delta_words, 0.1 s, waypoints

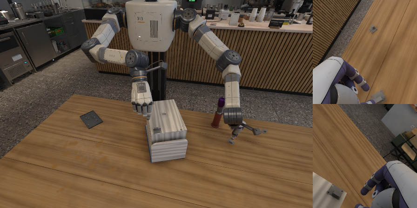R -37 430 477, 3 100 -4, 17 -4 -98, 8, tips 14 31 124, 15 63 126, 6 44 74, -10 40 66, -21 39 60. L 416 648 545, 0 100 0, -77 0 -64, 8, tips 15 -30 124, 15 -63 126, 6 -44 74, -10 -40 66, -21 -39 59. Base. Camera 712, 0 62 79, 100 0 0

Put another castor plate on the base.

R tipaway 0t500500500i500500500m500500499r500500499l500500500 L left 1 down 13 away 1 tipaway 0 close 1t500499500i499500500m500501500r500499500l500500500 B500500500
